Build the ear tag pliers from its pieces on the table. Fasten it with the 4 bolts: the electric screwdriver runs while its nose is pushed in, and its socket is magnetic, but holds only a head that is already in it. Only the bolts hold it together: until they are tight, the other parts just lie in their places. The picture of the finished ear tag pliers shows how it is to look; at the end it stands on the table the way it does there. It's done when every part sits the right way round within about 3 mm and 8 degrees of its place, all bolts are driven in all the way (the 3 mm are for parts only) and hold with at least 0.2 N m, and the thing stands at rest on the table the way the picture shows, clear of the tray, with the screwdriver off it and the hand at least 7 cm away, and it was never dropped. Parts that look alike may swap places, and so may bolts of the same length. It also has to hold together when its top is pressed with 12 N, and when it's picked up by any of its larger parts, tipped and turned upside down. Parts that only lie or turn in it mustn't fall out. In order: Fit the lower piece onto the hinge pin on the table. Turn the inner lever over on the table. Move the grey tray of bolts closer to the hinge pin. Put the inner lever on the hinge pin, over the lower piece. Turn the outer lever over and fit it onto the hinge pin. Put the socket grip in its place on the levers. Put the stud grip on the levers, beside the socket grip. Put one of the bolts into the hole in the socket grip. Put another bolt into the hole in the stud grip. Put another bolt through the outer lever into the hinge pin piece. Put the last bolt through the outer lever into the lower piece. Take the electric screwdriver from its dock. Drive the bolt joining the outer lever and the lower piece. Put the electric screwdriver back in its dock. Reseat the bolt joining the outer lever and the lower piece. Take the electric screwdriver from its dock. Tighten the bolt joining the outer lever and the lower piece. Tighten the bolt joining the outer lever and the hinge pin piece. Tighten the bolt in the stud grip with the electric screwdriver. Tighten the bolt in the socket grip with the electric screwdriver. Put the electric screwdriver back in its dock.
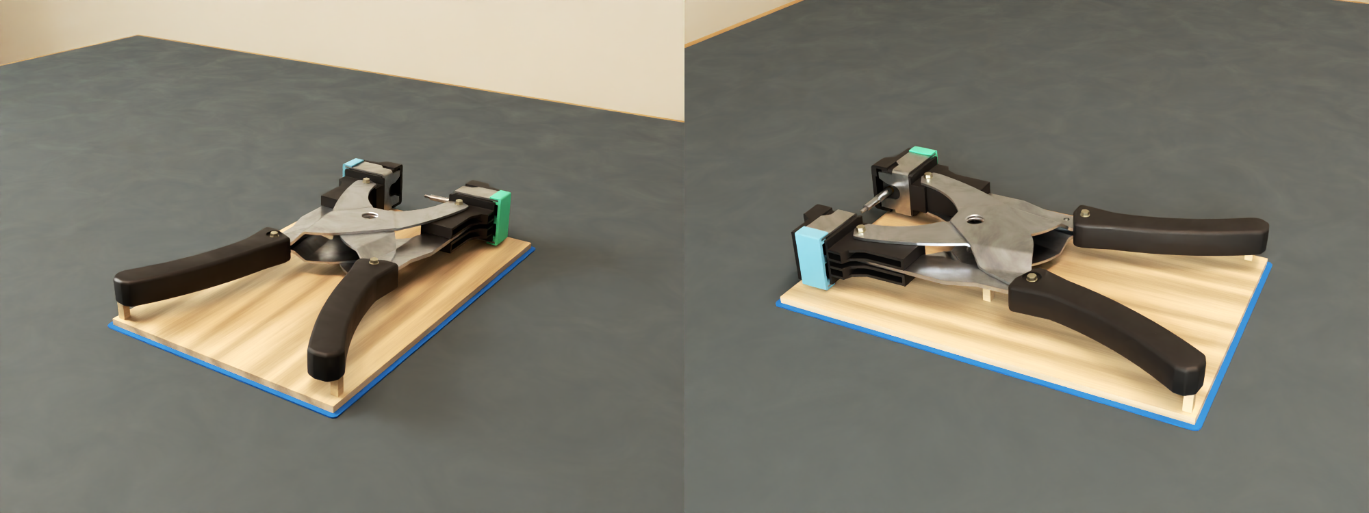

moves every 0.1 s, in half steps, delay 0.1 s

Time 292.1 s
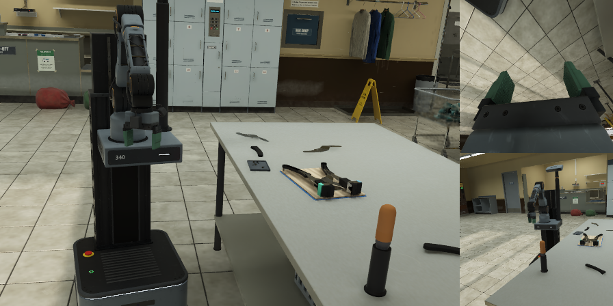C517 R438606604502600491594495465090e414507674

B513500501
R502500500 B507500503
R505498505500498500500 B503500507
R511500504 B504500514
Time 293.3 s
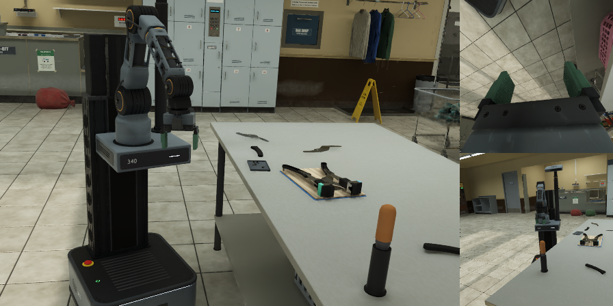C517 R471606605504600492600495492090e428507665

R516500516500494500500 B525502576
R514500514500494500500 B526502579
R512500510 B527502582
R507500509500496500500 B528502585
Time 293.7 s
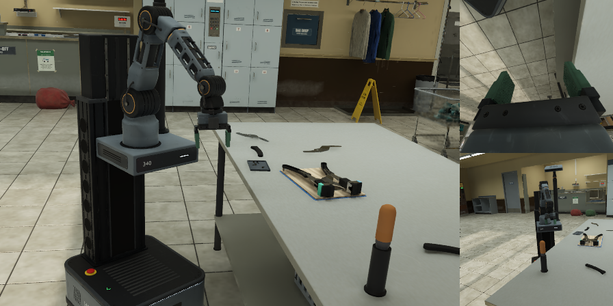C517 R498606616506600493598495518090e441507663

R507500509 B529503588
R505500509500498500500 B529503588
R503500508 B529503588
R500500502 B530503587
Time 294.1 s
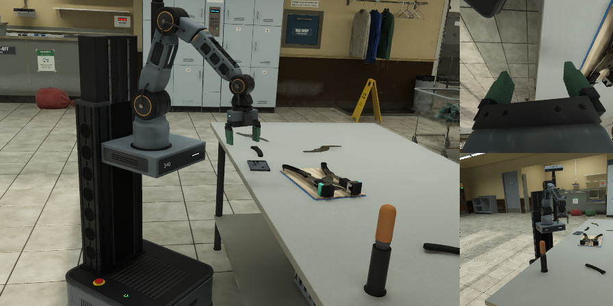C517 R523606634507600495590496543090e456507663

B529503586
R500500498 B529503584
R499500496 B527503581
R499500492500502500500 B527503578
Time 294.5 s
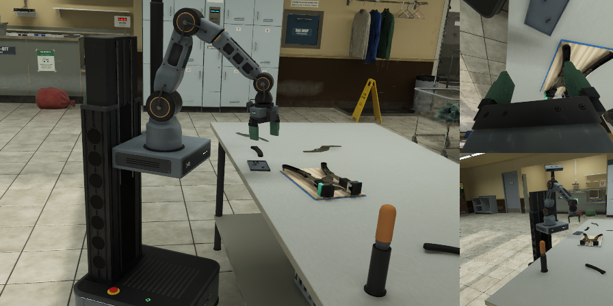C517 R543606656508600497576496565090e470507667

R499500490 B526502574
R498500488500504500500 B524502569
R500500486 B522502566
R500498488500504500500 B520502562
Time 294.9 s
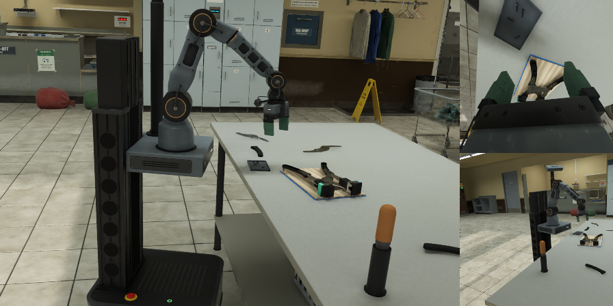C517 R555606676509600499562496579090e481507673

R500500486500504500500 B518502554
R501500480500506500500 B516502548
R503500477500506500500 B514501541
R505500477500506500500 B512501534
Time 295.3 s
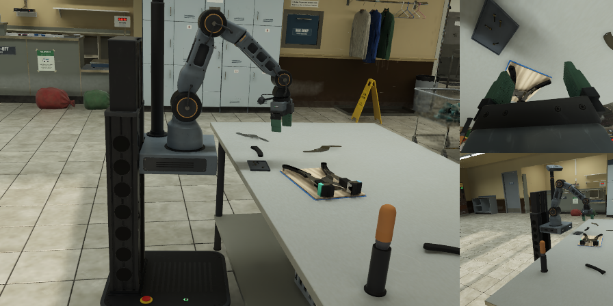C517 R561606691509600500550496586090e489507678

R502500475500506500500 B509501527
R502500475500506500500 B506501521
R502498475500506500500 B504501512
R504500475500508500500
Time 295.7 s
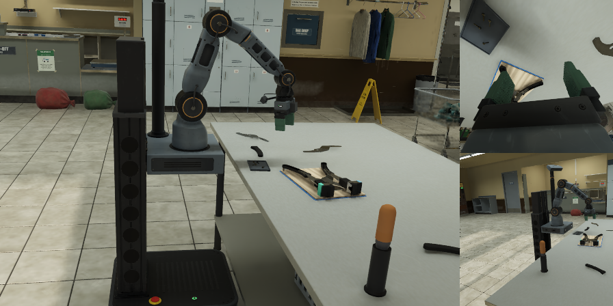C517 R565606695509600501547495588090e493507681

R507500477500508500500
R503500481
R502500488500502500500
hold
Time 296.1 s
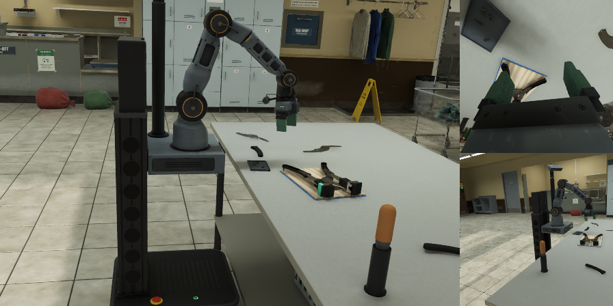C517 R566606692509600500550495586090e494507680

hold
hold
hold
hold
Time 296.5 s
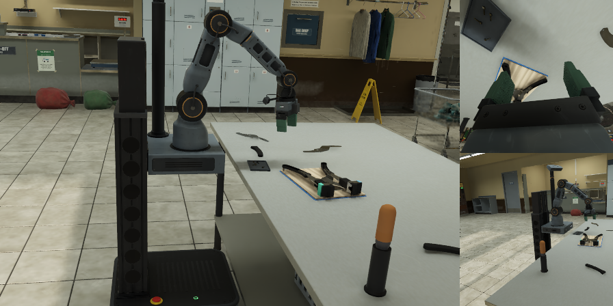C517 R566606691509600500551495586090e494507680

R500500498
R500500500 B500500500
hold
hold
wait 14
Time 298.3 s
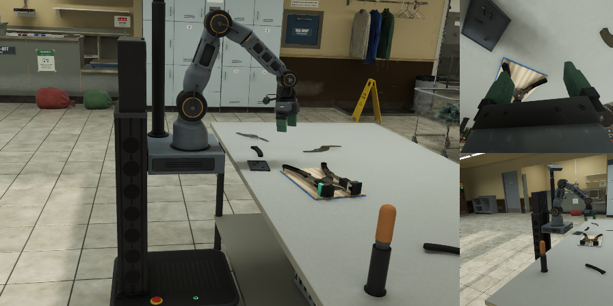C517 R566606691509600500551495586090e494507680

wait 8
R500500500500500500474
R496502513
R491506532
R484512555
R478518572
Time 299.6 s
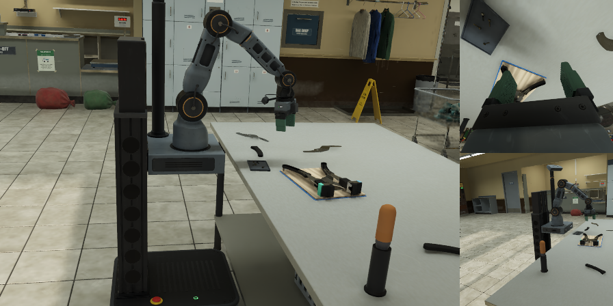C517 R565607695509600500551495586075e493507681

R474522587
R472524597
R471526601
R471526601
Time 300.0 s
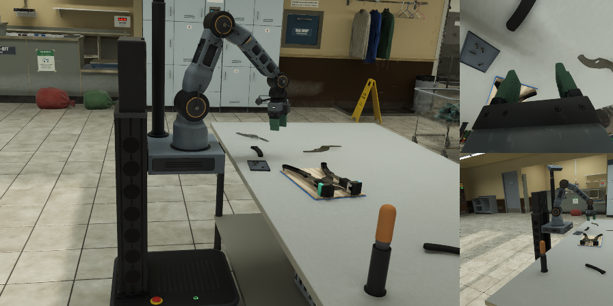C517 R559611714509600500551496586064e495508686

R471524603
R471524605
R469526606
R469526604
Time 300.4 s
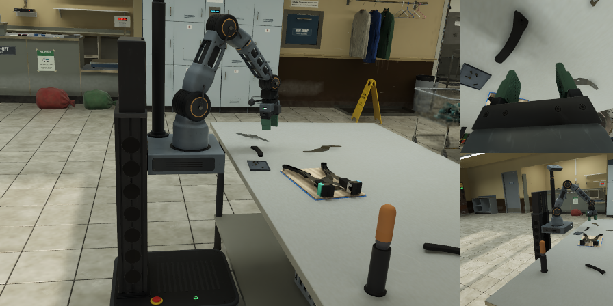C517 R554616733509600500551496586064e498511695

R469526604
R469524604
R467524602
R468524600
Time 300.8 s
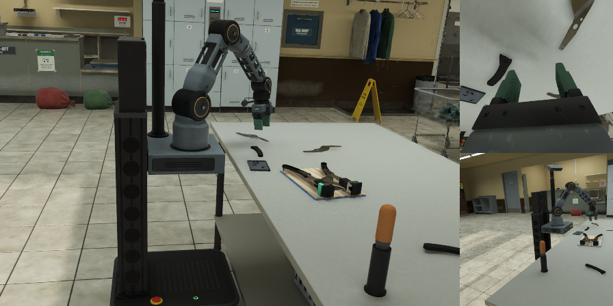C517 R547622754509600500551495586064e500516707

R470524599
R471526601
R472526595502502500500
R476526582
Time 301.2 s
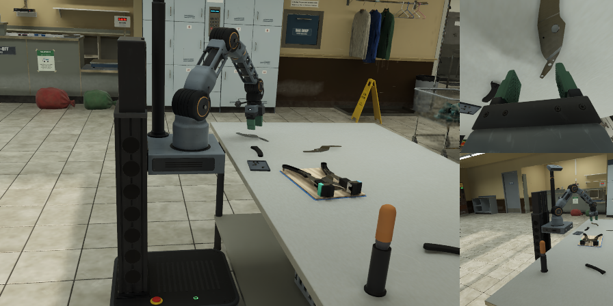C517 R540627775509600500551495586064e500524720

R483524561
R488522540
R493514521
R497506509
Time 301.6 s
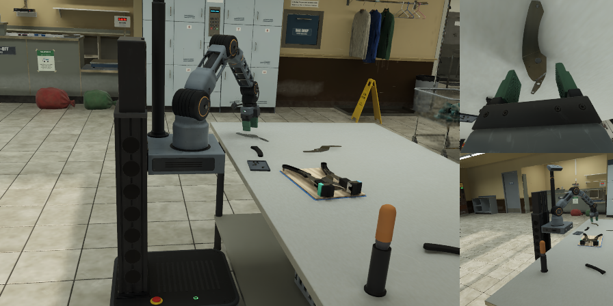C517 R536632789509600501551495586064e500531728

hold
hold
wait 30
R500504500
R500514498
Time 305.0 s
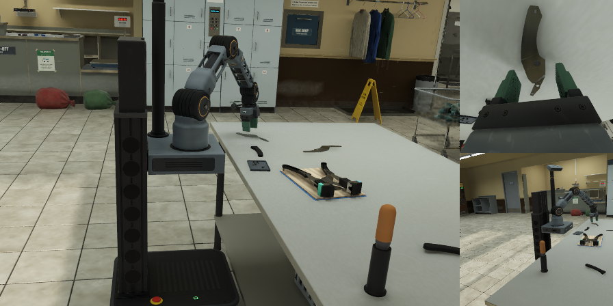C517 R536633790509600501551494586064e500532729

R500522498
R498528498
R498528498500498500500
R498526498
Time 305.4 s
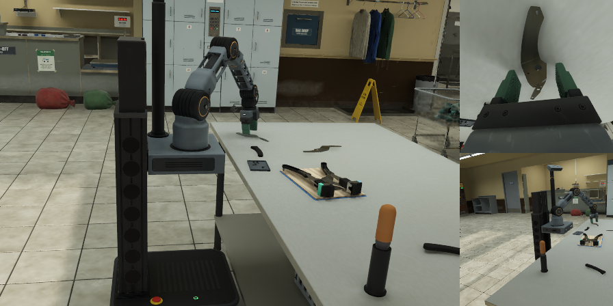C517 R536637790509600501551494586064e500534730

R500516498
R500510498
hold
R500502500
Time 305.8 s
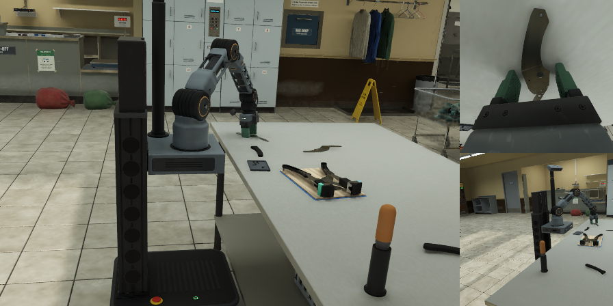C517 R535641789509600501551494586064e501535732

R500502500500500500460
R500502500500500500460
R500502500500500500460
hold
R502502502500500500460
R502500502500500500460
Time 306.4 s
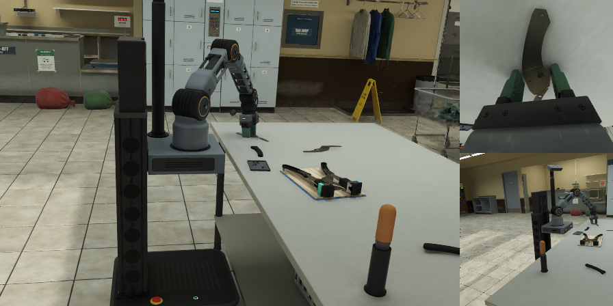C517 R535641789508600501550495586046e501536732

R500500500500500500490
R500502500502500500490
R500502500502500500490
hold
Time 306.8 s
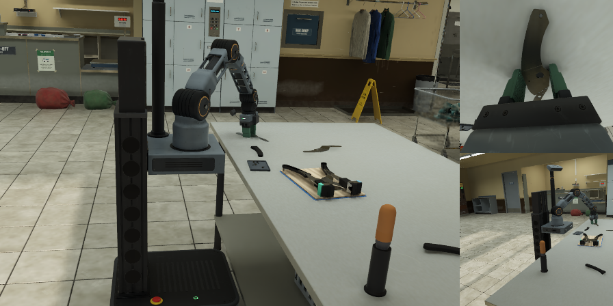C517 R535641789509600501550495586045e501536732

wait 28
R500498500
R500490498500502500500
R503482491500504500500
R507476479500510500500
R514474461502522500500
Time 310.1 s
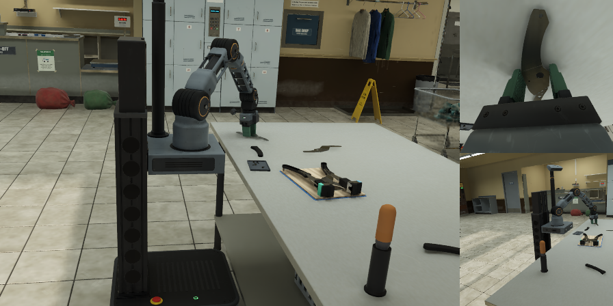C517 R535639789509600501552495586045e501534731

R521474438504534501500
R529478421506542501500
R535482408506550501500
R538482401506554501500
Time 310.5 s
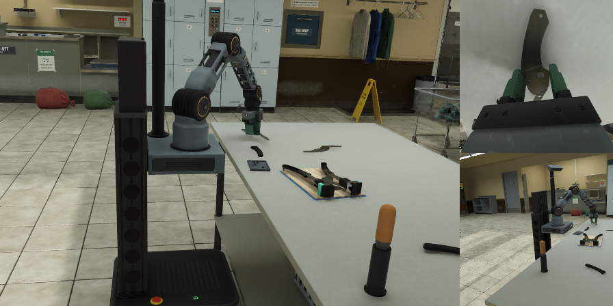C517 R540634777508600502569493572045e502527723

R538484399506554501500
R538484399506554501500
R537486397506556501500
R537484397506556501500
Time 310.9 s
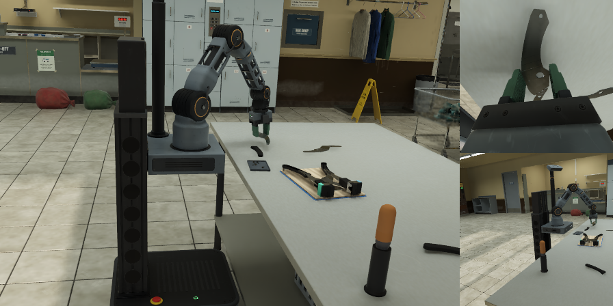C517 R548631756509600505591490540045e504520711

R538486399506554501500
R538486401506554501500
R536484400507556503500
R536482400506556501500
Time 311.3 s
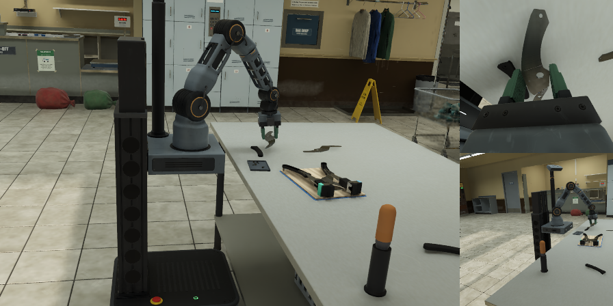C517 R555628738509599506599490505045e505515699

R537482397506554501500
R539484395506554501500
R539482393506556501500
R537482395506556501500
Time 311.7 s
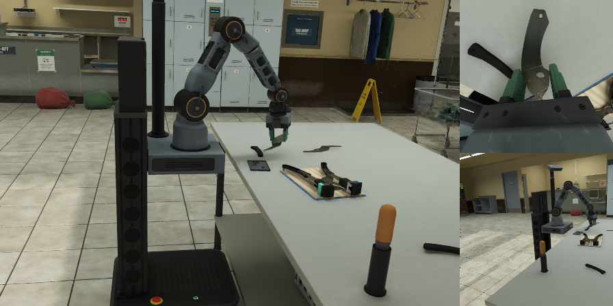C517 R563625714511599508592493461045e504512689

R535484398506554501500
R538488399506554501500
R539486397506556501500
R539484395507556503500
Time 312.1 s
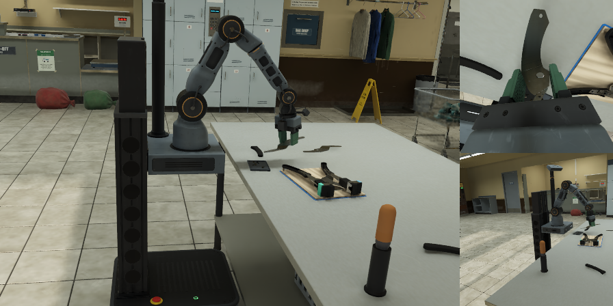C517 R571621692513599509569497428045e505512680

R539484397506554501500
R540488399506554501500
R540492401506556501500
R540494399506556501500
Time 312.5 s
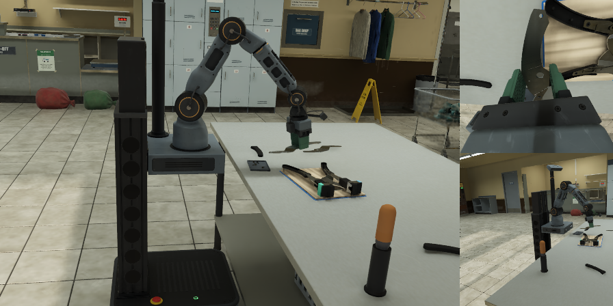C517 R579618670516598508535502406045e508513673

R539496397506556501500
R539498395506554501500
R539502395508554501500
R538506399506554501500
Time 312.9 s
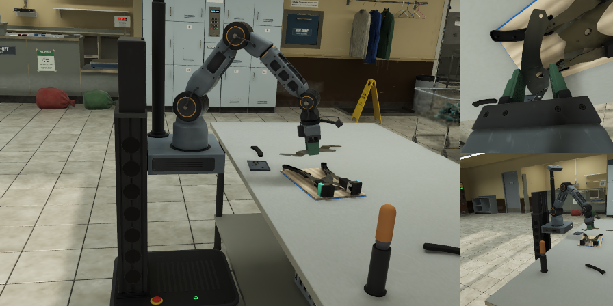C517 R587618649517598507495507400045e514517664

R533514410506548501500
R528522429504538501500
R519530451502528500500
R512534470502518500500
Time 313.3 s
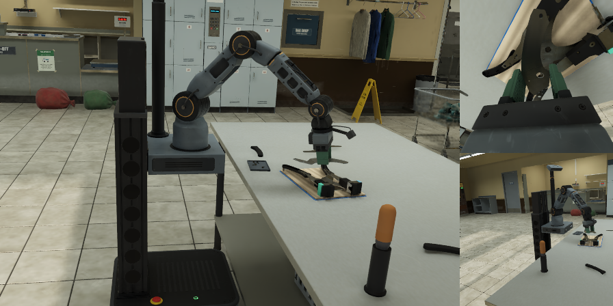C517 R594620630518598505462512408045e520525655

R506530487
R503522495500502500500
R500510500
hold
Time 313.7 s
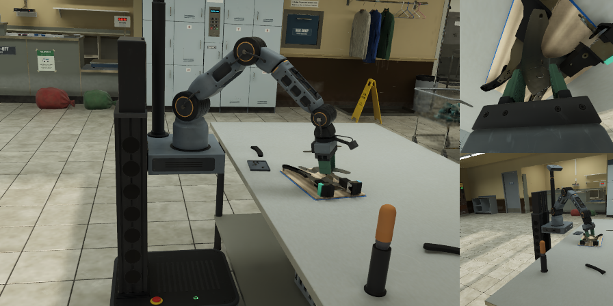C517 R596627626519598505454513412045e523529653

hold
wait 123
R500500500
R502504500502500500500
R502510500
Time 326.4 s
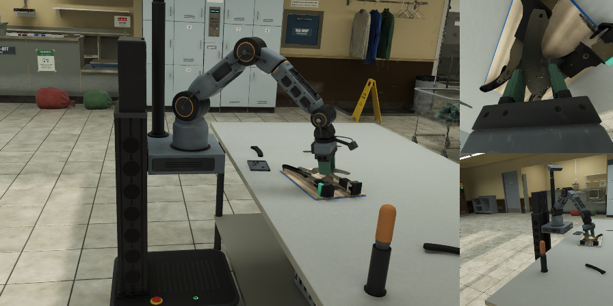C517 R595627626519598505454513412045e524529653

R500510500
R500508500
R500506500
R502506498
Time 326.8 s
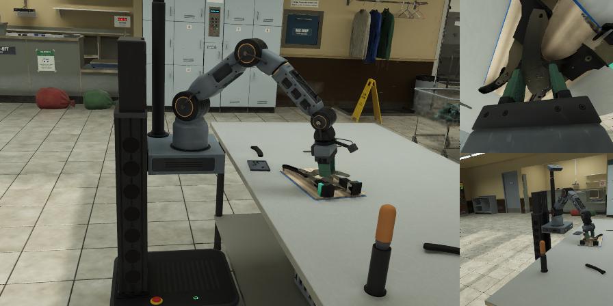C517 R596629626519598505454514412045e524530652

hold
R500502500
R499502504
R499502506500500500500
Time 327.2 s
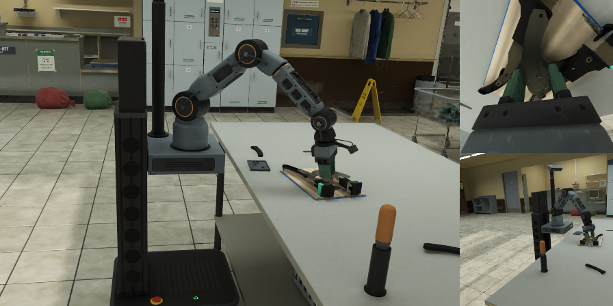C517 R596630626519598506454514412045e525530652

R501502504
R502502500
R504502497
R506502499
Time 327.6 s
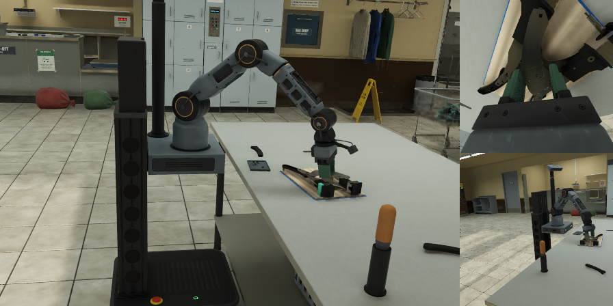C517 R596630627518598506454514412045e525530652

R507502503
R507502505
R507504503498502502500
R506504499499502506500
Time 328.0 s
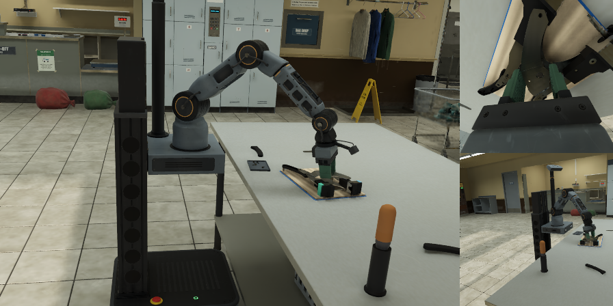C517 R596631627518598506455513412045e526531652

R506506499498502510500
R506504501496502511500
R506504501494502511500
R506502499496502511500
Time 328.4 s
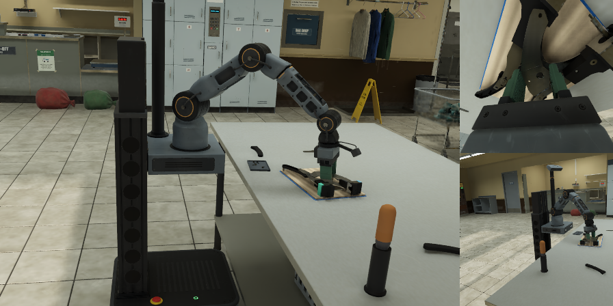C517 R597632627509600503454507412045e528534652

R506502497497502509500
R504502497497504509500
R501502496497504507500
R499502496
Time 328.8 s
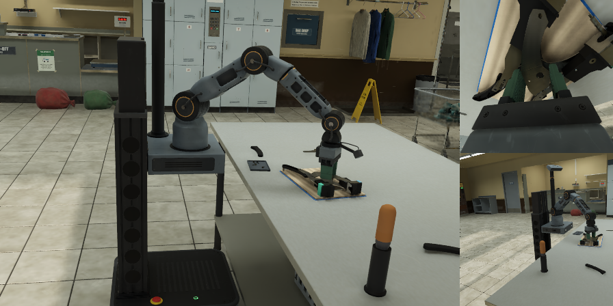C517 R597632627501600500453501412045e530536653

R497502496
R500502498500500500500
R500502498
hold
hold
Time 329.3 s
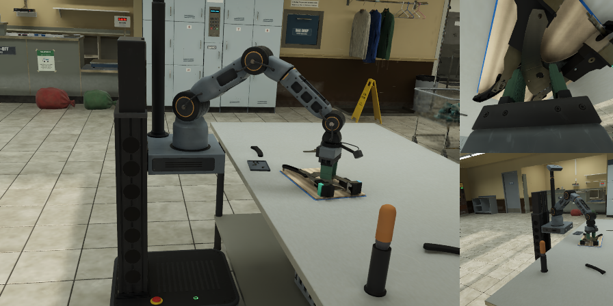C517 R597632627501600500451501413045e530536653

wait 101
R500502498500500502514
R500502498500500502510
hold
hold
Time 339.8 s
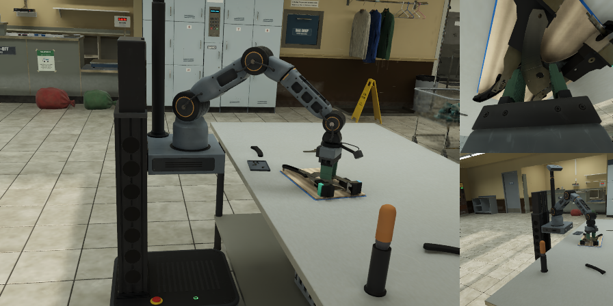C517 R597632626501600500451501413049e531536653

hold
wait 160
R500496500
R500488500500498500500
R501480504498496498482
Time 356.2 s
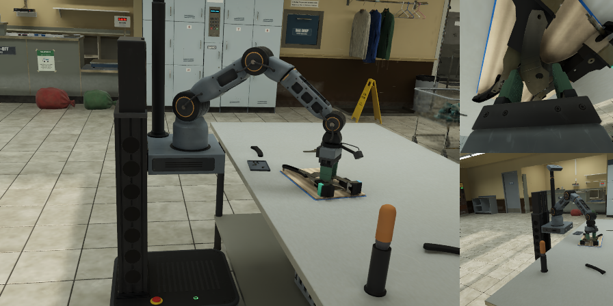C517 R597632626500600500451500413055e531536653

R502472514496488499500
R506468527494478499500
R512470543491464497500
R516474556487450496500
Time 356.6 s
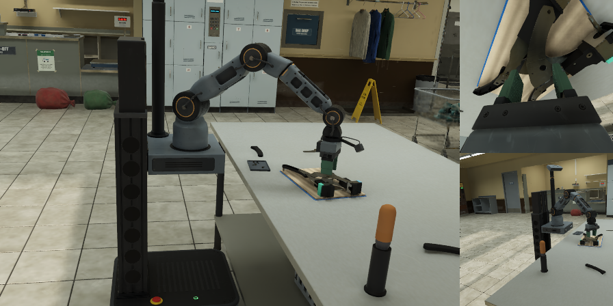C517 R597627629501600498459498409055e529533655

R522478569485440496500
R526484577483436496500
R528490581483434494500
R526494579483434496500
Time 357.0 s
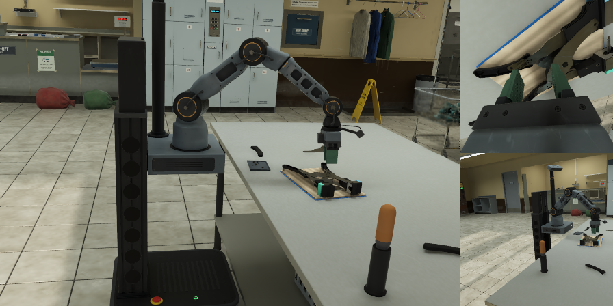C517 R602622643507599489499489401047e528529664

R526494577481432497500
R523496575481432497500
R523498575481434497500
R524498577481434497500
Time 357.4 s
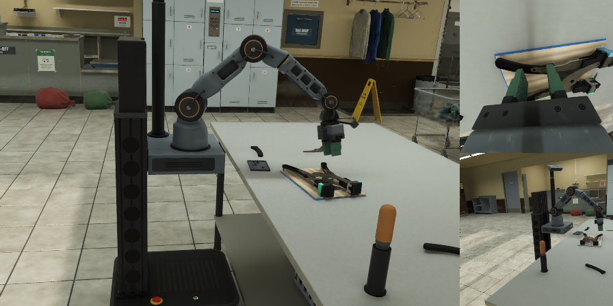C517 R607621659517597482545476414037e527527673

R524498579479434497500
R524498579479434497500
R524500581477434497500
R526502579477436497500
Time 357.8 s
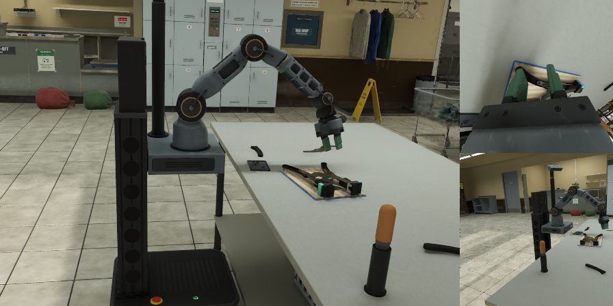C517 R612621676528593478578464449037e527527681

R524504579477436497500
R524506579477434497500
R524508581475434496500
R526508581475436496500
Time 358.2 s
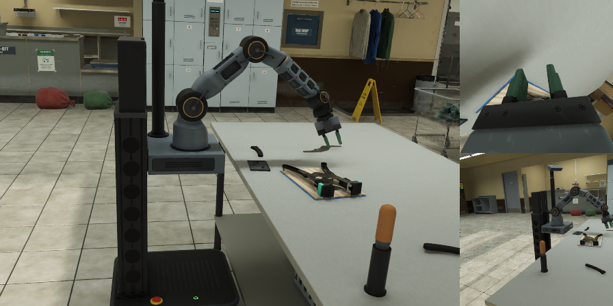C517 R617621693540589479591458497037e528529688

R525506583475436496500
R523506584475436494500
R520504582475436494500
R520506580473436494500
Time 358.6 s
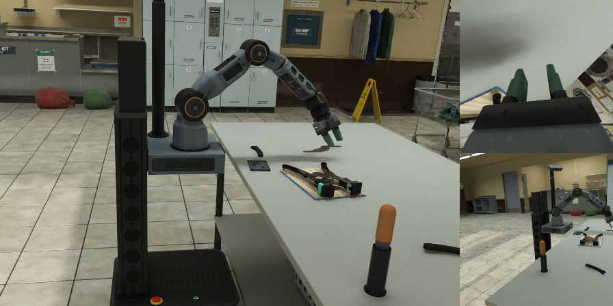C517 R621623708550585483582459540037e529533696

R524506581473436492500
R524508581472438490500
R526506581470438490500
R524506581470438490500
